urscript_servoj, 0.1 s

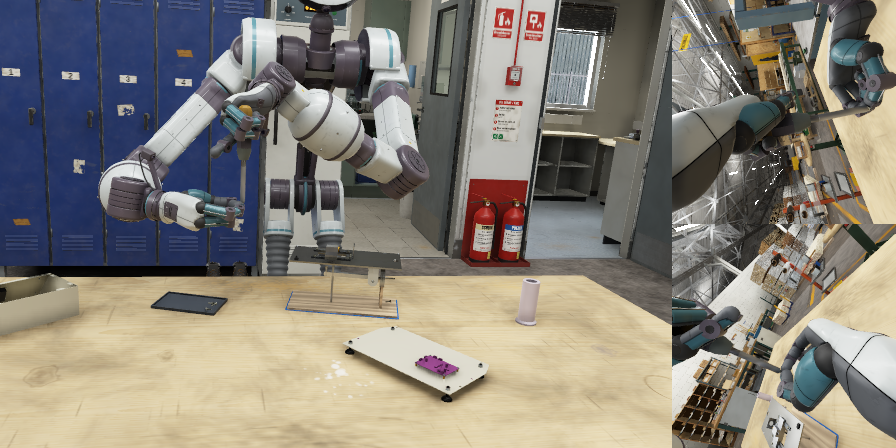R joints 40 40 -15 82 122 -57 16, 738 -251 253, -16 99 -2, 98 16 -14, 0, tips 24 49 133, 28 65 135, 9 56 79. L joints 70 0 -56 97 -8 -71 -21, 797 -225 402, 85 33 -41, -40 91 -11, 0, tips 84 -118 98, 31 -43 86, 7 -46 75. Torso joints 517. Base. Camera 1966 -312 532, -95 20 -24, 19 98 6
servoj([0.6916, 0.6976, -0.2684, 1.4225, 2.1329, -1.0010, 0.2811]) # right
rq_move(255) # right
set_thumb([0.024, 0.049, 0.133]) # right
set_index([0.028, 0.065, 0.135]) # right
set_middle([0.009, 0.056, 0.079]) # right
servoj([1.2192, -0.0056, -0.9749, 1.6927, -0.1458, -1.2459, -0.3683]) # left
rq_move(255) # left
set_thumb([0.084, -0.118, 0.098]) # left
set_index([0.031, -0.043, 0.086]) # left
set_middle([0.007, -0.046, 0.075]) # left
set_torso([0.517])
set_base([0.000, 0.000, 0.0000])

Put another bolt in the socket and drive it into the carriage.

servoj([0.6868, 0.7003, -0.2664, 1.4298, 2.1330, -0.9986, 0.2833]) # right
set_thumb([0.026, 0.057, 0.129]) # right
set_index([0.029, 0.058, 0.131]) # right
servoj([1.2177, -0.0051, -0.9757, 1.6933, -0.1484, -1.2451, -0.3664]) # left
set_thumb([0.083, -0.118, 0.099]) # left
set_index([0.032, -0.044, 0.082]) # left
set_middle([0.007, -0.049, 0.071]) # left
